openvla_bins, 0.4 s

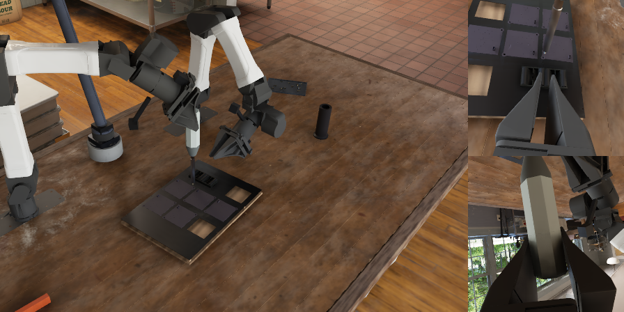R -101 -80 1193, 74 41 53, -23 -59 77, 34. L -54 -5 1328, -59 77 -23, -75 -42 51, 12. Camera 883, 4 -80 -60

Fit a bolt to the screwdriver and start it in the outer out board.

127 124 125 126 128 128 81 128 128 128 128 128 128 40
